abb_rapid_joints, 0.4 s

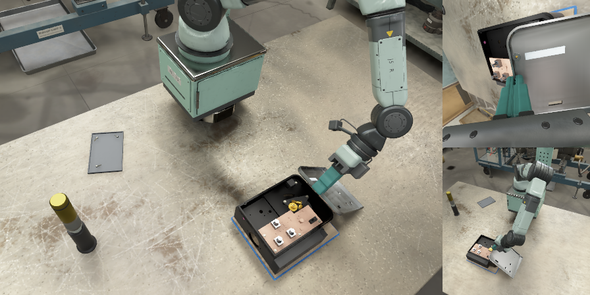R joints -37 57 -29 93 -16 48 31, 497 -12 144, -1 -62 -78, 1 78 -62, 2. Camera 662 -489 829, -46 40 -80, 57 82 8
MoveAbsJ [-36.9,57.5,-29.0,93.4,-16.5,47.8,31.3], vmax, fine, tool0;
g_MoveTo 2.0;

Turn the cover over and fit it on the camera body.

MoveAbsJ [-30.3,55.9,-25.1,96.6,-14.0,39.8,27.0], vmax, fine, tool0;
g_MoveTo 0.0;
